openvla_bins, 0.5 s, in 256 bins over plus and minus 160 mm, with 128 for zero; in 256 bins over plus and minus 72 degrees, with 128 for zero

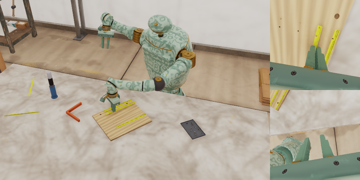R -223 -323 1984, -8 97 23, -98 -13 18, 26. L -145 131 1786, 0 79 61, -54 -51 67, 3. Base. Camera 1240, 0 -79 -61

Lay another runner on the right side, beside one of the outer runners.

128 128 128 128 128 128 61 129 135 134 129 127 128 7 128 128 128
